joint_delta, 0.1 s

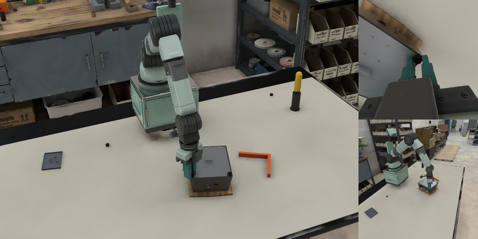R joints 10 48 8 106 -13 27 -24, 473 -66 103, 0 0 -100, 50 -87 0, 17. Camera 1723 -533 1198, -79 28 -54, 35 94 -3

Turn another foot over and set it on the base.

R500500500500500500500514
